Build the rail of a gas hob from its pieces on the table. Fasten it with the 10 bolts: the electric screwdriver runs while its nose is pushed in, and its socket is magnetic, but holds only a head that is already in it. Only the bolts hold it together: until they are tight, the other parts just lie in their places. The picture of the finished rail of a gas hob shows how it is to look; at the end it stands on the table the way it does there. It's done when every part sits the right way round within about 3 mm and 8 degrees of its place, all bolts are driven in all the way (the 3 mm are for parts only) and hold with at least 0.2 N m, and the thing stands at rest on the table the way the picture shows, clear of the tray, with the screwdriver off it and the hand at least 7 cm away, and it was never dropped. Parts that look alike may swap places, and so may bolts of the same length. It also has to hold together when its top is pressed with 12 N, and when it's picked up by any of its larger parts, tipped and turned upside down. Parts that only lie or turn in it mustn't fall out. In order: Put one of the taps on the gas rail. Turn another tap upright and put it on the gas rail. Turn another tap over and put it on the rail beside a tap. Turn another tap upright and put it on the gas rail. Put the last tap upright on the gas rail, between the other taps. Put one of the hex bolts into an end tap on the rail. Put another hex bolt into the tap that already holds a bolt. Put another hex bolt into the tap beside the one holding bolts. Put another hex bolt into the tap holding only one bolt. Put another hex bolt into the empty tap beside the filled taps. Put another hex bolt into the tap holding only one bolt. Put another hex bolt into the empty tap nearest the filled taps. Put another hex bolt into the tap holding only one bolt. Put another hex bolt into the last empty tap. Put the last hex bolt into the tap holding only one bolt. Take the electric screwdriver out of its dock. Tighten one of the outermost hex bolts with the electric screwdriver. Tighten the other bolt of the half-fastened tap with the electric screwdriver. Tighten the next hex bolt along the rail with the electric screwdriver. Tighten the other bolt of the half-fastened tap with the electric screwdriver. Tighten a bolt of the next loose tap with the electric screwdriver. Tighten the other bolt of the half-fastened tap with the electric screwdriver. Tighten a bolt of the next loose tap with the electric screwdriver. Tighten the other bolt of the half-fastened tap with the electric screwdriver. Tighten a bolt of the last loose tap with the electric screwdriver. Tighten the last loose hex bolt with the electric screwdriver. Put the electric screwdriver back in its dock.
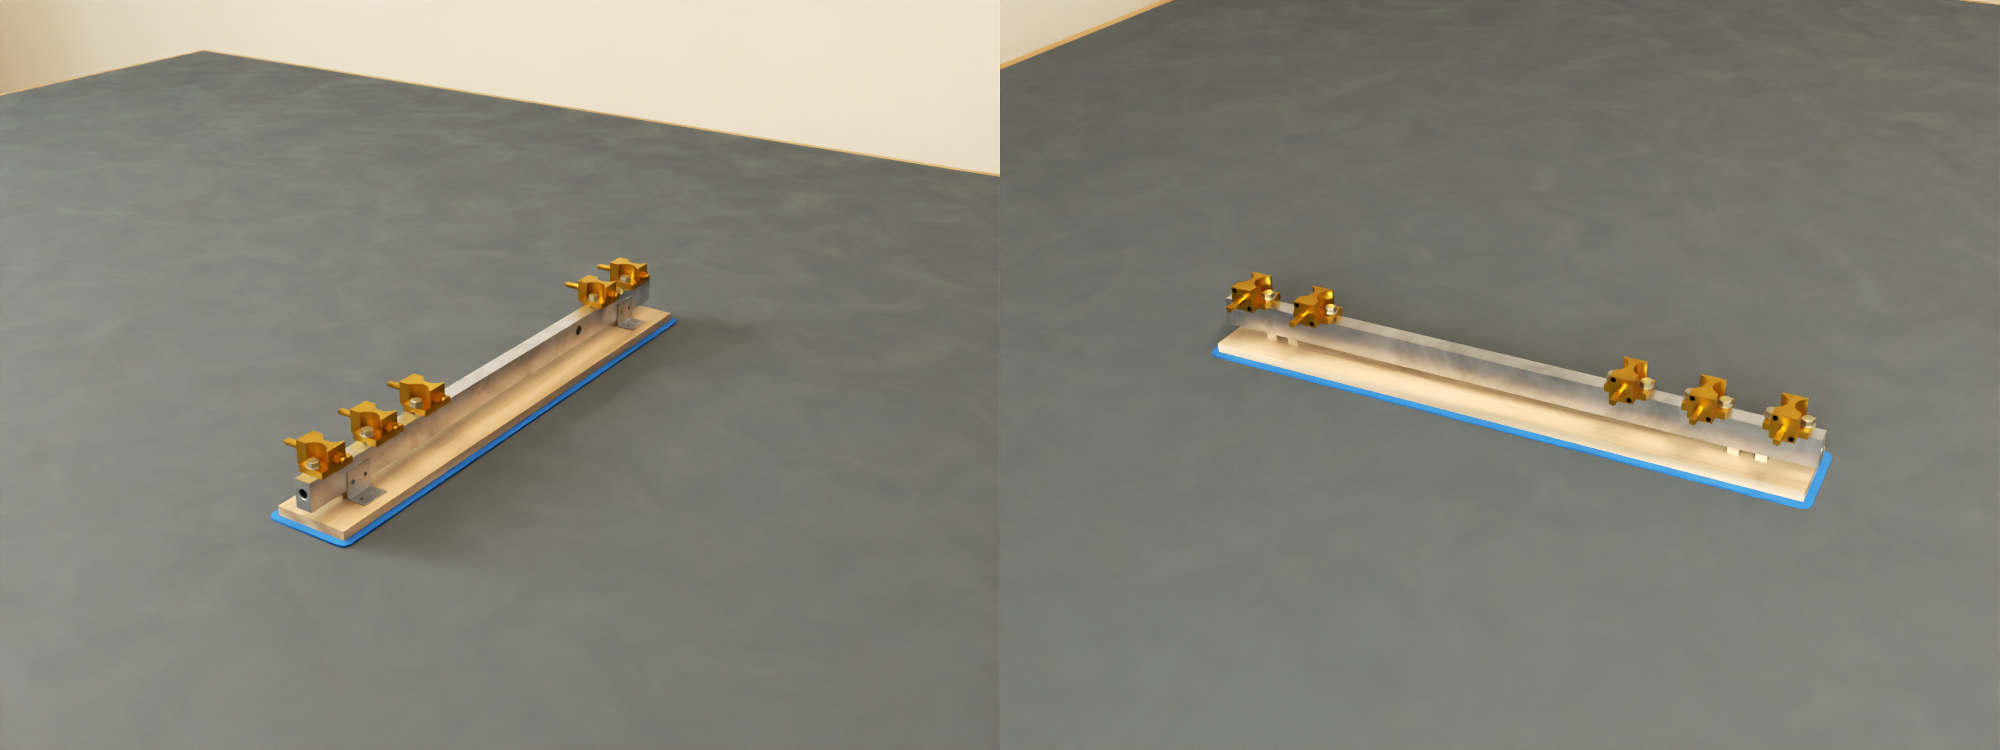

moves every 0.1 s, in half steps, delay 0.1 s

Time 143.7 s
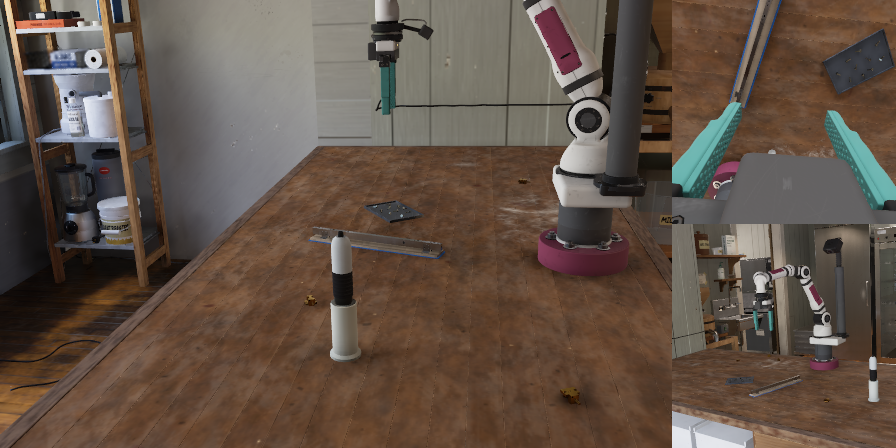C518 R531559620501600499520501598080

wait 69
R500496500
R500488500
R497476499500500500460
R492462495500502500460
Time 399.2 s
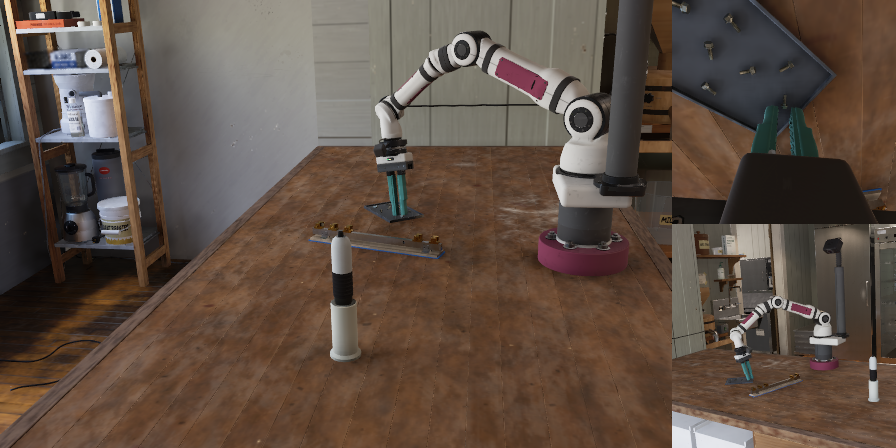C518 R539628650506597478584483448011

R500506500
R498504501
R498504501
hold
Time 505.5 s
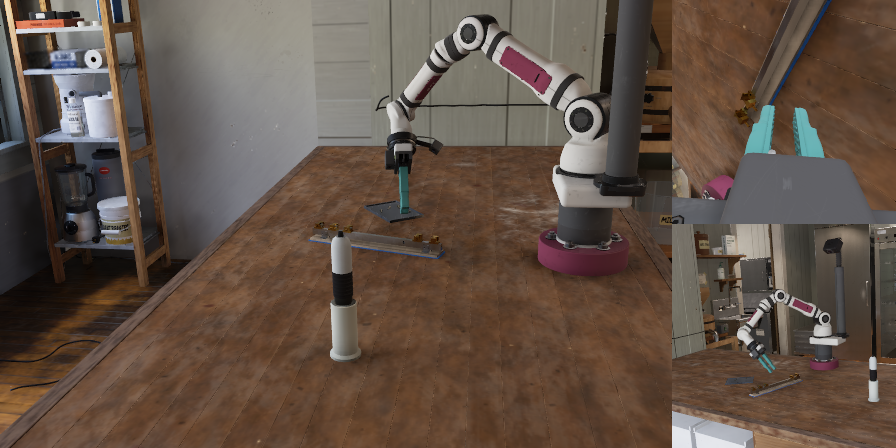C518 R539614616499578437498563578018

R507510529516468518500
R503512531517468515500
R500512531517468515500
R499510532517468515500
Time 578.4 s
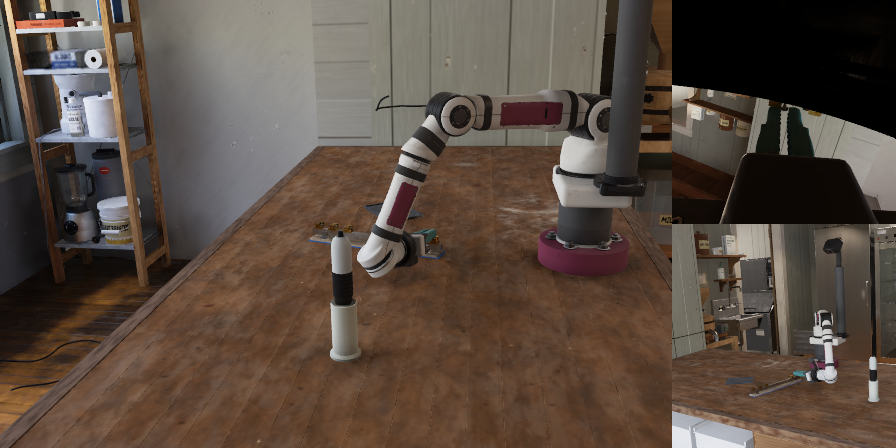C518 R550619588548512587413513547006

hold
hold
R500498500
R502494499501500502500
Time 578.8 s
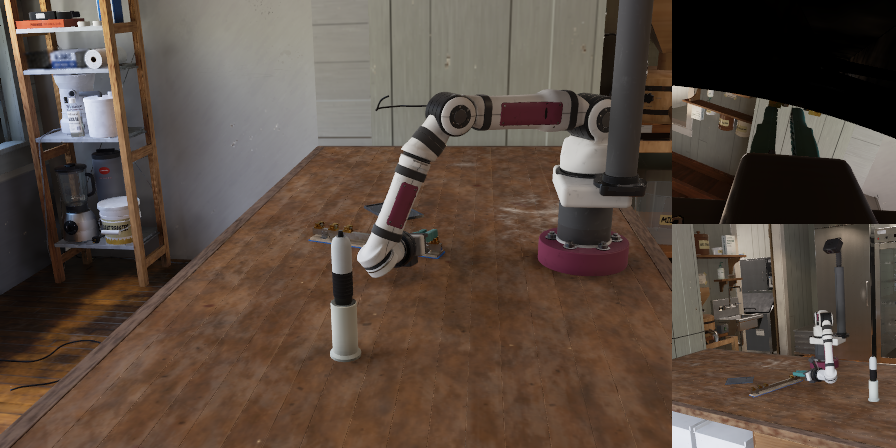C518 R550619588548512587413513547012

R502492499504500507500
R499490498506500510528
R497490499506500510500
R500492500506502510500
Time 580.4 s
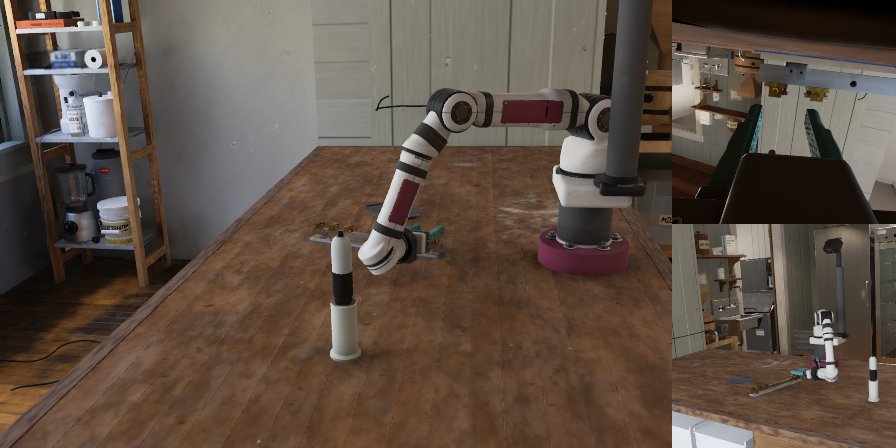C518 R550617588547511587412501547040

hold
hold
hold
hold
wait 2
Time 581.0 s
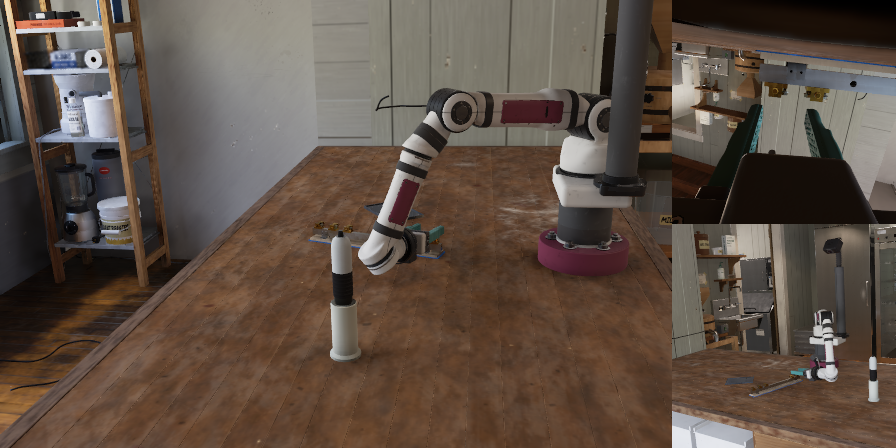C518 R550617588547511587412501547040

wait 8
R500492500
R500480500500500500478
R500468504498502501500
R501462513494504502500
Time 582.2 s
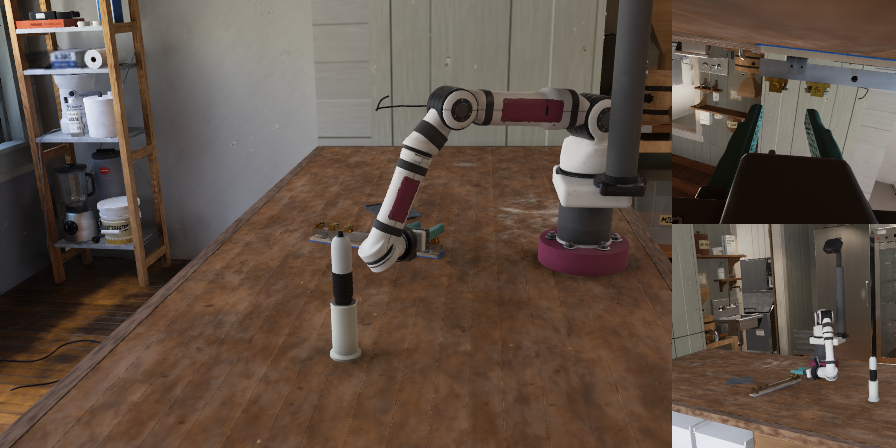C518 R550615588547511587412501547040

R499470529488510503500
R500486545481516507500
R500502557476522511500
R498510560474522514500
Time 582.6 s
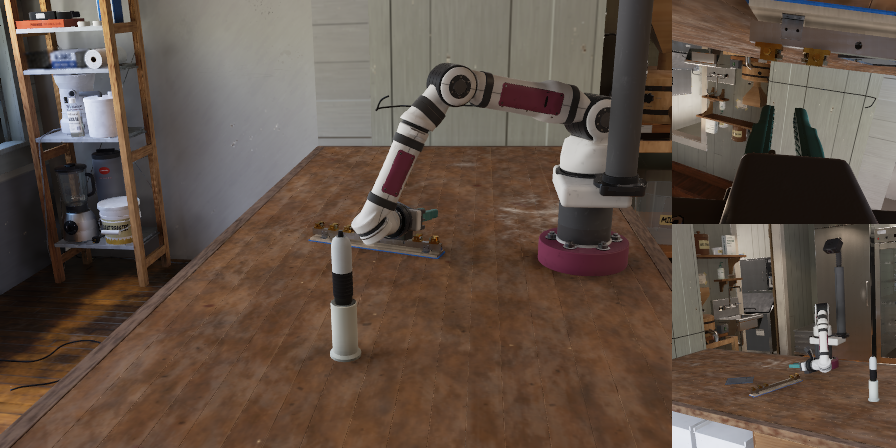C518 R550609594552520583415503553018

R497514559473522517500
R498516556474522519500
R497518552476522522500
R496518550477520524500
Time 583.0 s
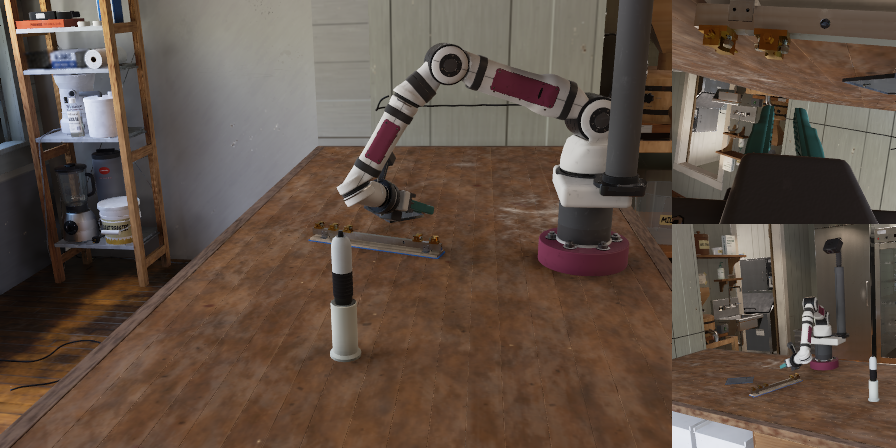C518 R550612606562541567425505566018

R497516547478520526500
R497514547481520526500
R497514544484520527500
R497518544485522529500
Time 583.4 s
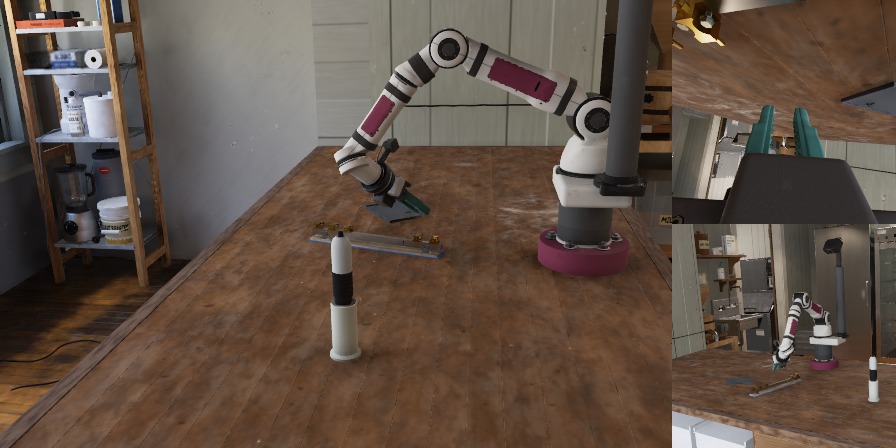C518 R549615616562561550435504576018

R497520547486522530500
R496520550489522531500
R494516554492522531500
R489514554492522531500
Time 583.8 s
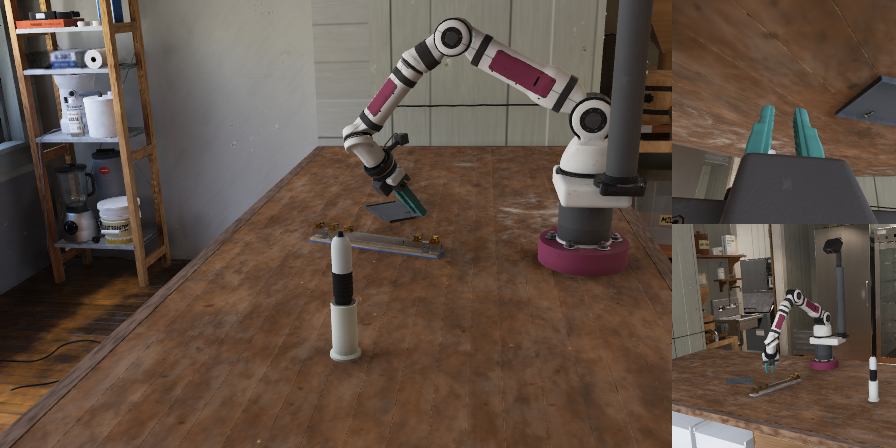C518 R548619626554577533448500586018

R492510558494522532500
R495506560496522531500
R499506565499522532500
R499506565502524532500
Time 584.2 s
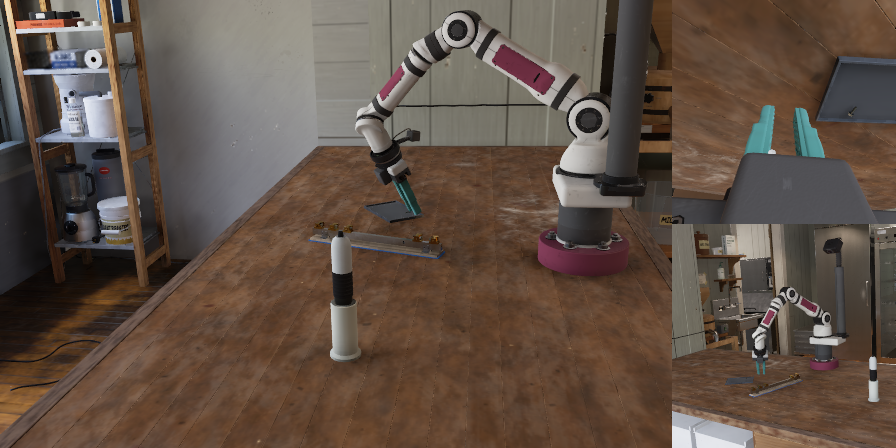C518 R547621638540589521464494593018

R501504565503522531500
R503502564504520528500
R503502557505518523500
R502506544504514517500
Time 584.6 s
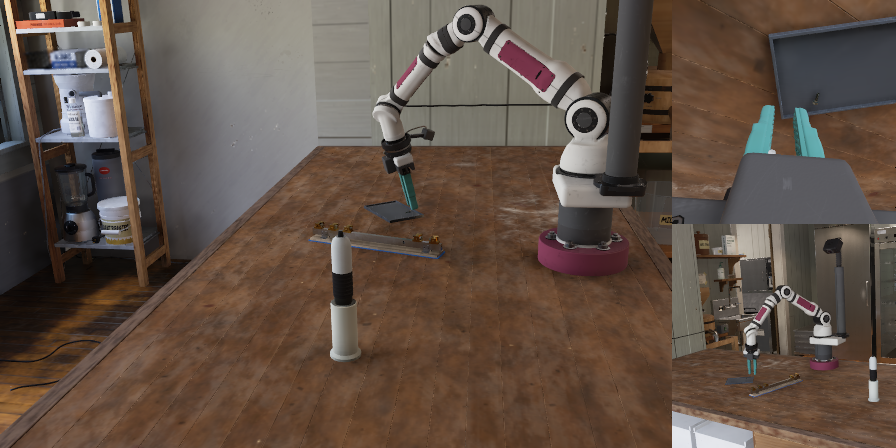C518 R547622652523596517482487597018

R502510529503510512500
R503510519503506508500
R502510511503504505500
R500510504
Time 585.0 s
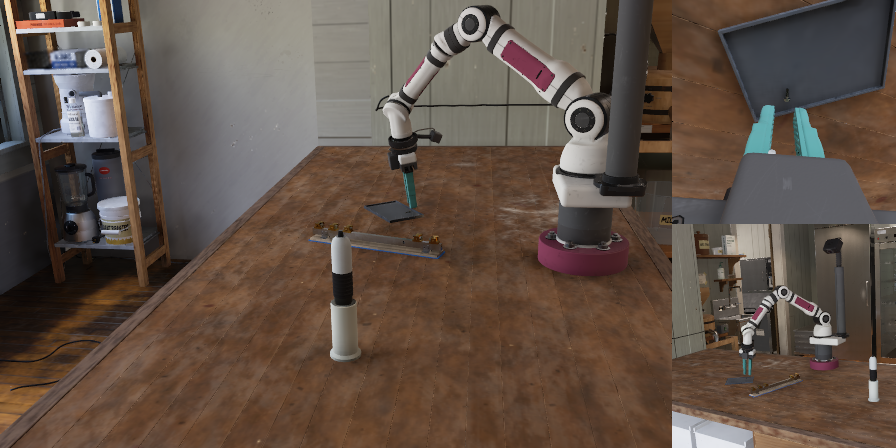C518 R548624659515597517491484598018

R499508503
hold
R500500500
hold
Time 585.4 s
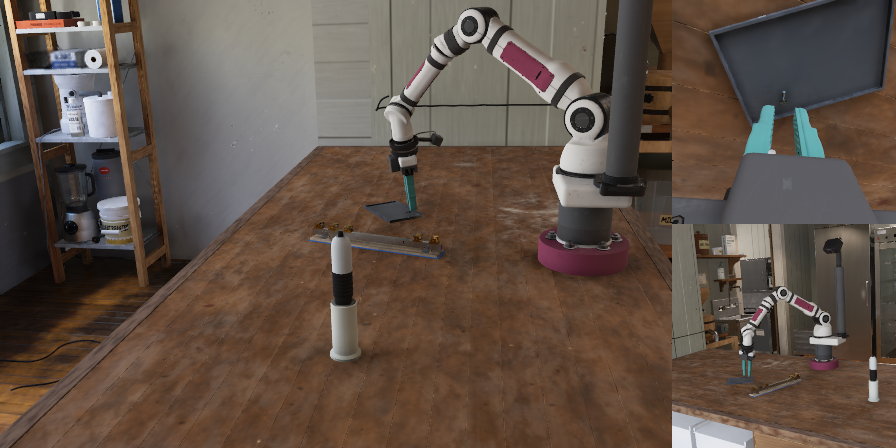C518 R548626659514597518492483598018

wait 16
R500500500500500500491
R498500501500494500500
R498500501500492500500
R498502501500494500500
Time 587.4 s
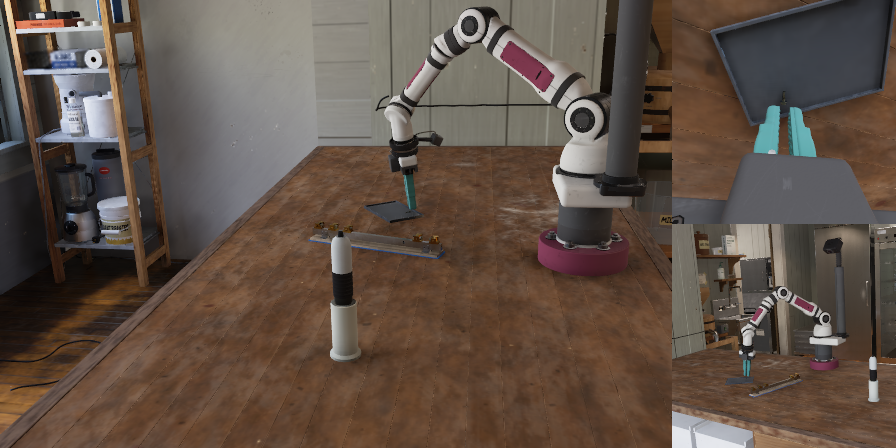C518 R548626660513597518490483598008

hold
R503504501
R503506501
R502510499
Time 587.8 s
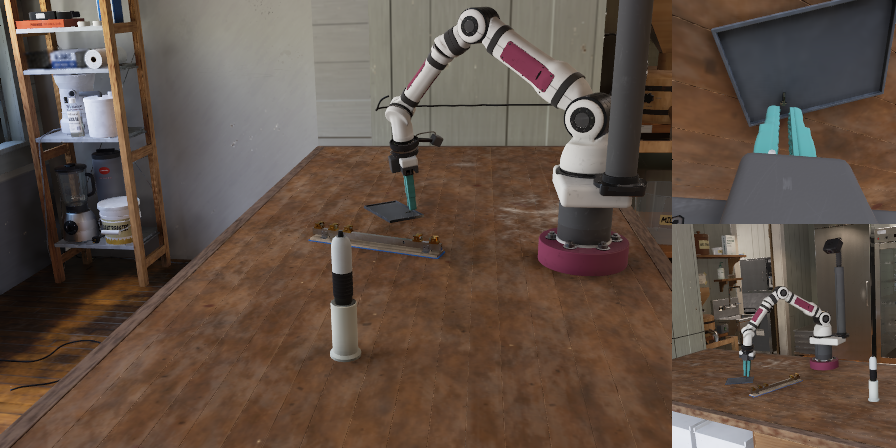C518 R548626660513597518488483598008

R500510500
R500508500
R500506500
R500506500
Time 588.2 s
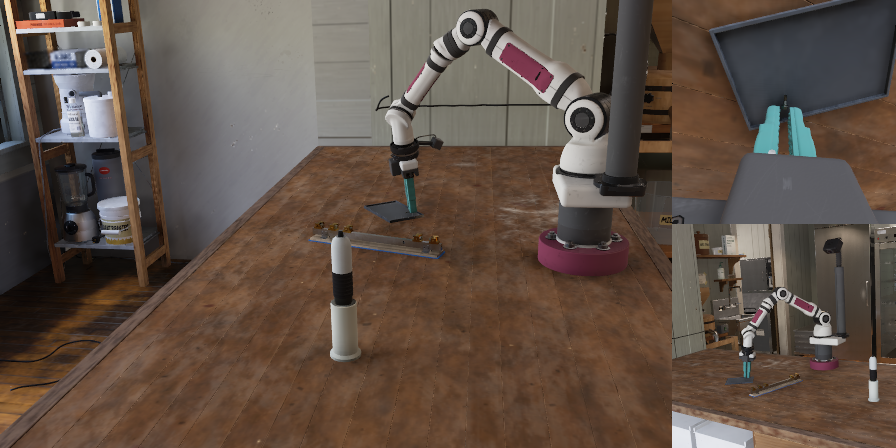C518 R548628660513597518488483598008

R500506500
R500504500
R500504500
hold
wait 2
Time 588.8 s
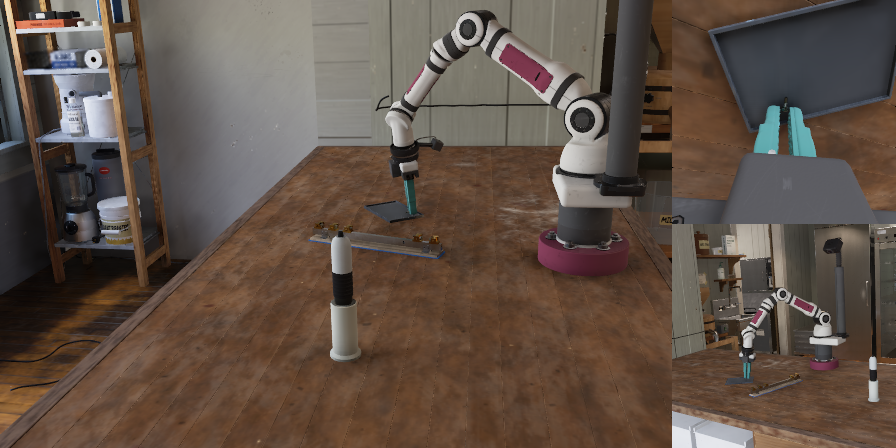C518 R548629660513597518488483598008

hold
hold
hold
R500502500500500500497
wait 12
R498496501
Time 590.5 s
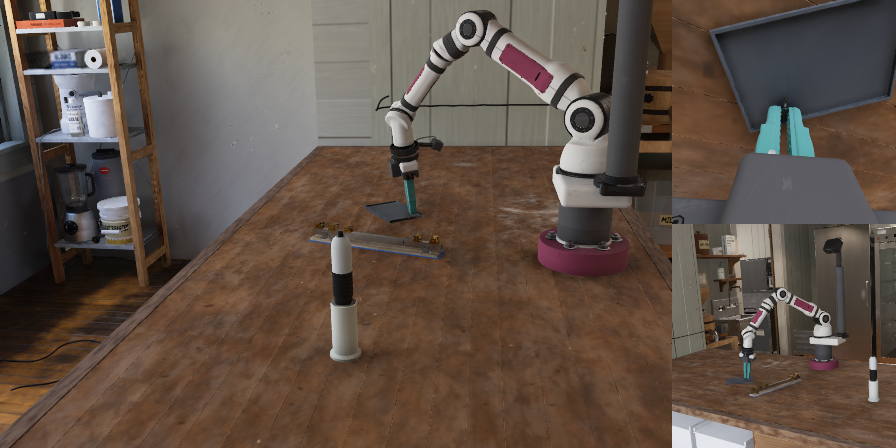C518 R548629660513597518488484598006

R498484501
R498468497500498500500
R499458491498498497500
R501468476497494488500
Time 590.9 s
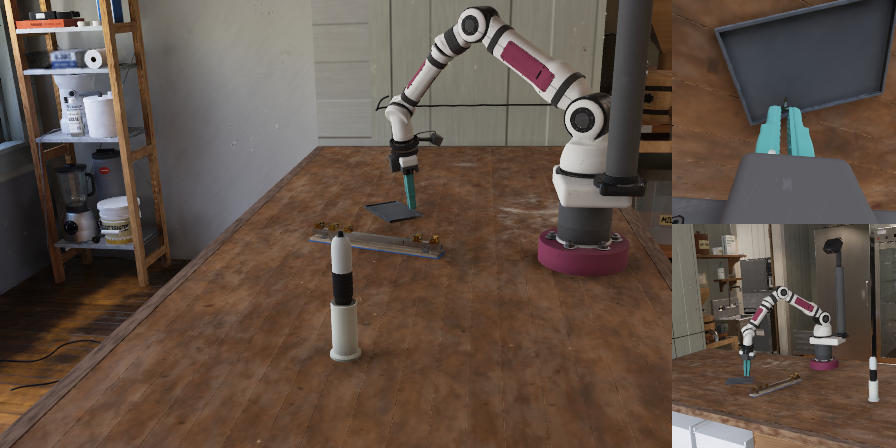C518 R548624659513597518487484598006

R504488457495488477500
R505502445493484471500
R507506441494484468500
R509504440495484465500
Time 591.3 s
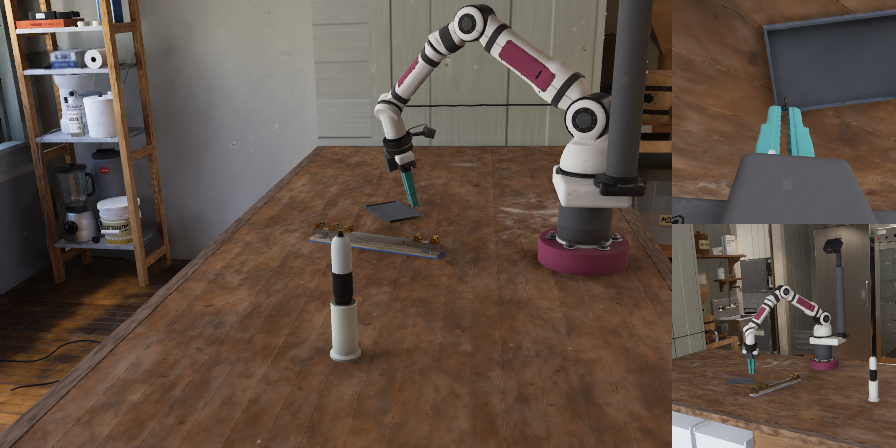C518 R548622650527595517476490597006

R510500441496484464500
R511496443499484465500
R512496445502484466500
R512492445504484465500
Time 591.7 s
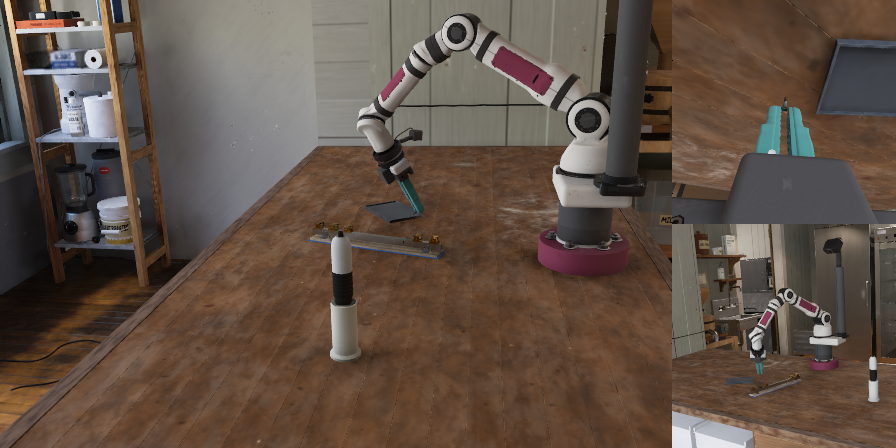C518 R550621638547586520464498593006

R511488446506486465500
R508484445509486466500
R510482444511486465500
R508482442512486466500
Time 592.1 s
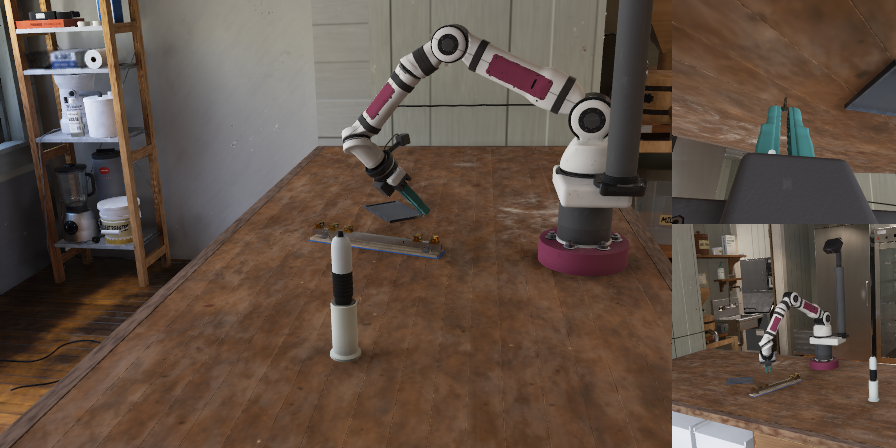C518 R552619627564571531454503589006

R506482442516486469500
R501480442518488469500
R498478442521488470500
R499476439523488473500
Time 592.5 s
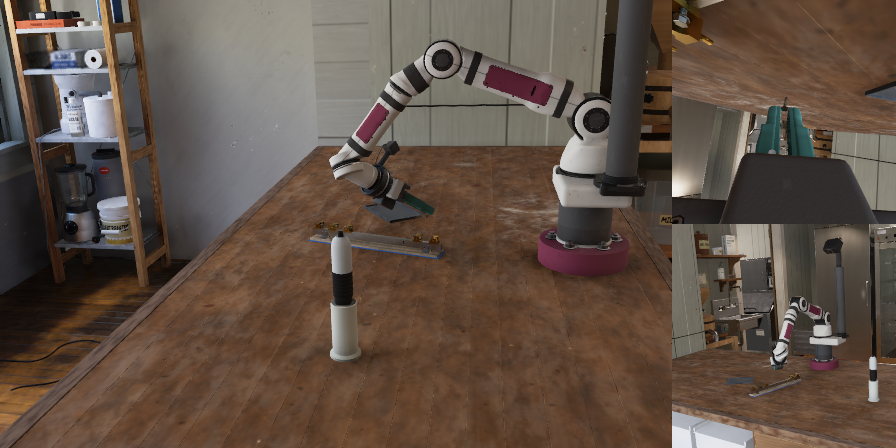C518 R553615615574551545446504584006

R502474432527488476500
R504476429529488479500
R507478425531488482500
R509484425529490486500
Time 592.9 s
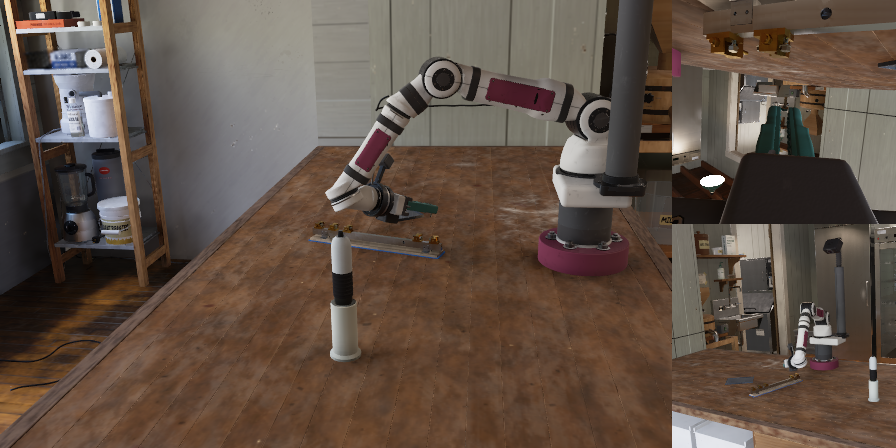C518 R553610600575528560438497579006

R508492431527490490500
R506504446522494493500
R504518465515496498500
R501524483
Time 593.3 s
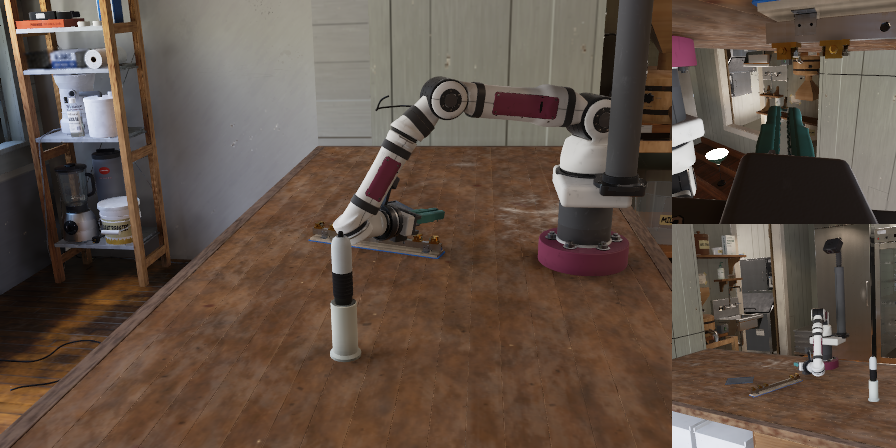C518 R554609587572512569433487573006

R501522494502500499500
R500518500
R498512501
R499508498
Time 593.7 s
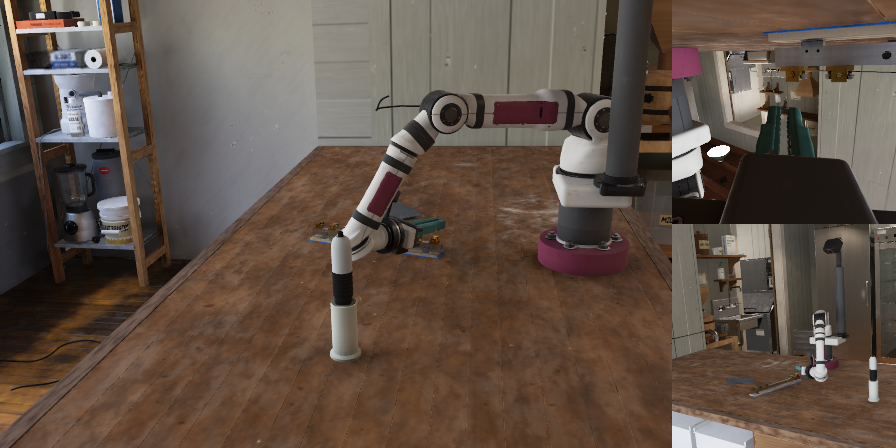C518 R554613586572510569432486572006

hold
R500500500
hold
hold
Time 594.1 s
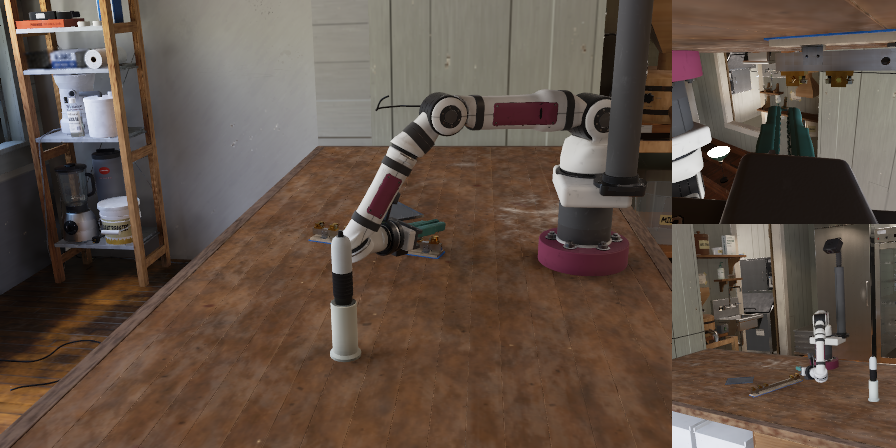C518 R554614586572510569432487572006

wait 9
R501504502
R502506503
R502508503
R501508502
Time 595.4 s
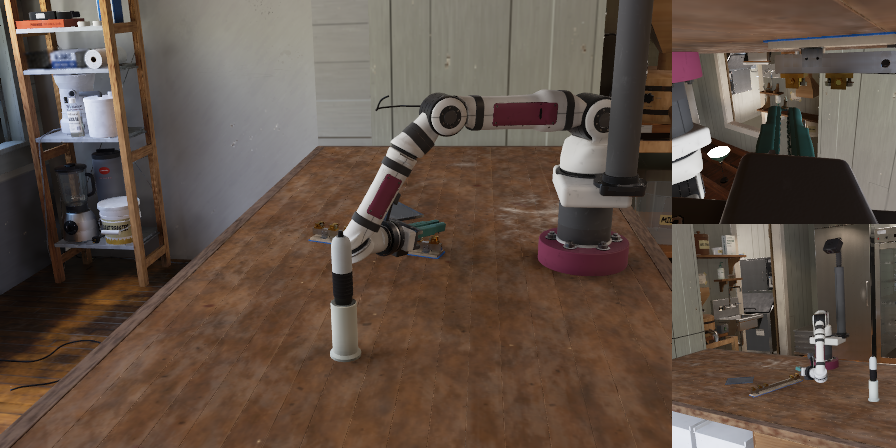C518 R555614586572510569432486572006

R500510500
R499510498
R500510500
R500510500
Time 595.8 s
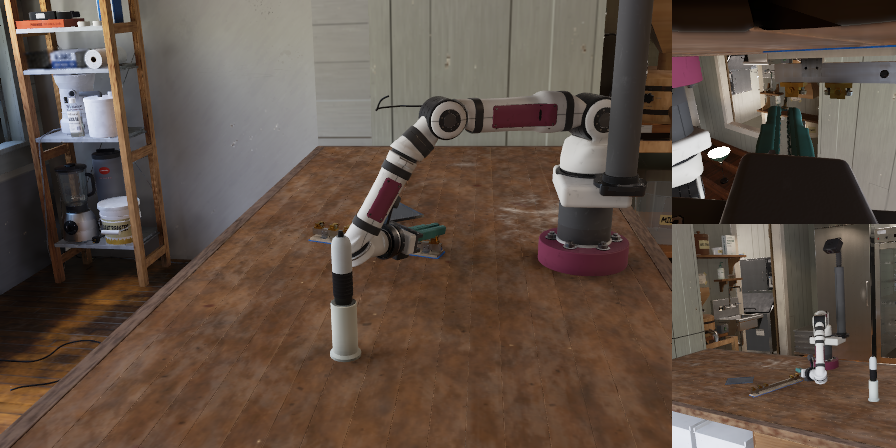C518 R555616586572510569432486572006

R498510501
R497508499
hold
hold
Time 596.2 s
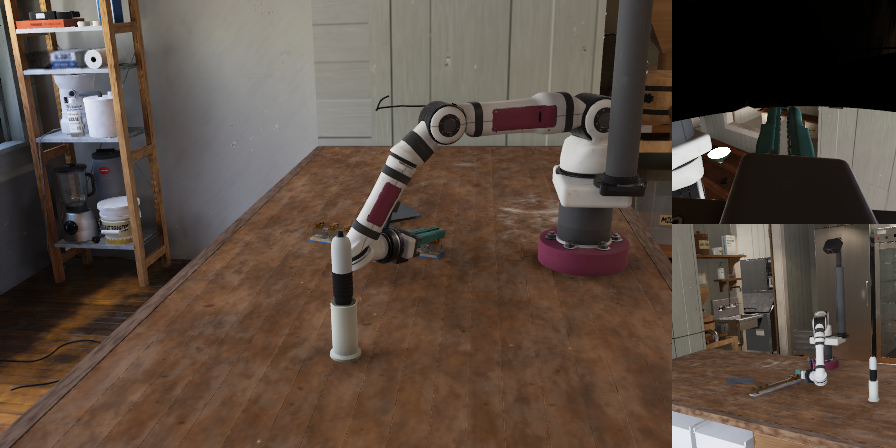C518 R554618586572510569432486572006

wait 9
R501500497
R501502497502500499500
R499504498
R498504501
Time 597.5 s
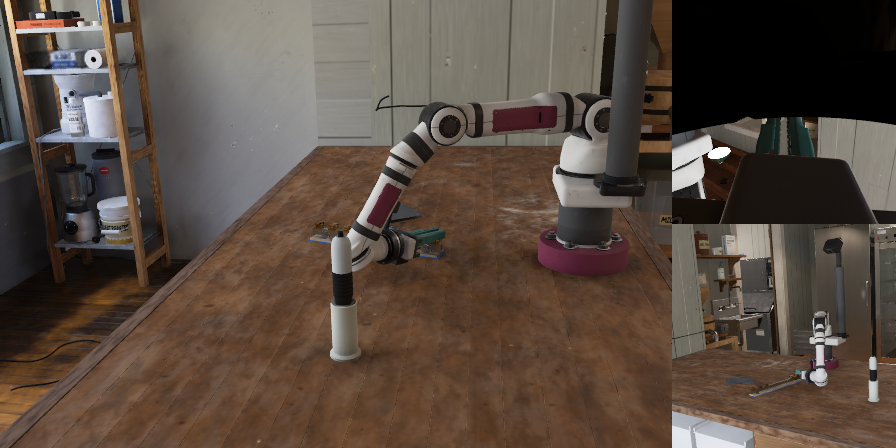C518 R554619586572510569432486572006

R498502501
hold
hold
hold
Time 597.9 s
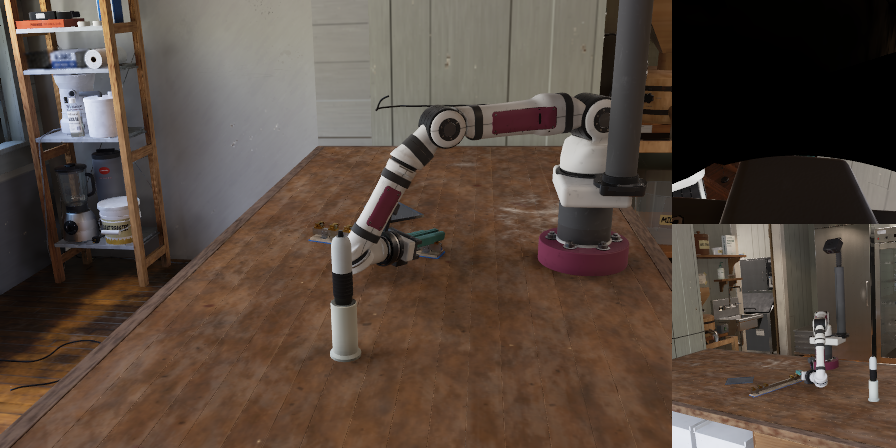C518 R554619586572509569432486572006

hold
R500502500
hold
R500502500
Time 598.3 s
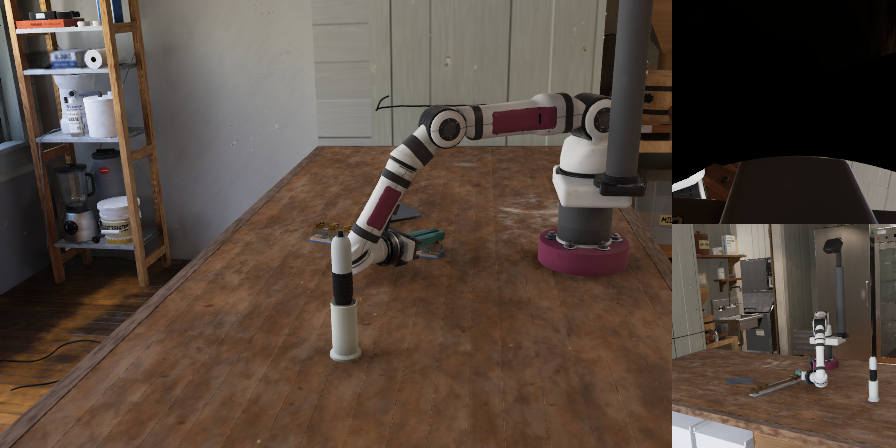C518 R554619586572509569432486572006

hold
hold
hold
hold
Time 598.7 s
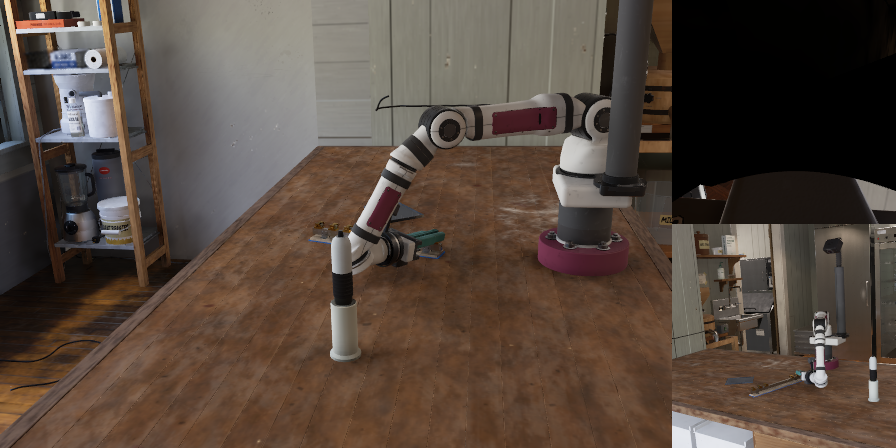C518 R554619586572509569432486572006

hold
hold
hold
hold
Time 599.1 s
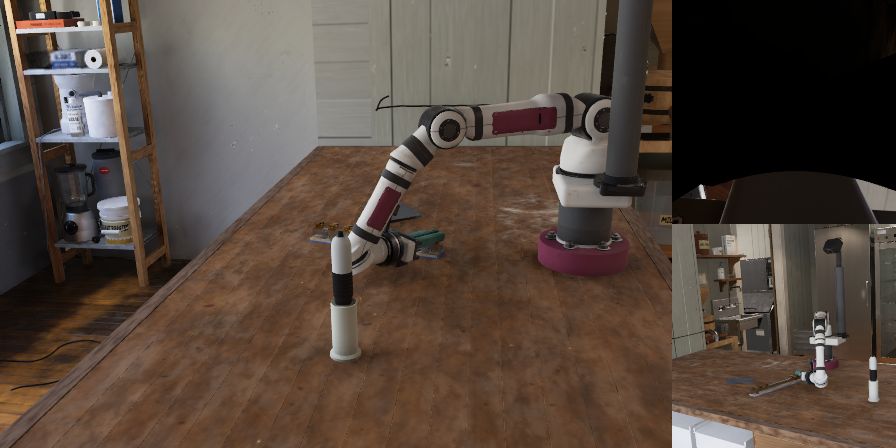C518 R554620586572509569432486572006

hold
hold
hold
hold
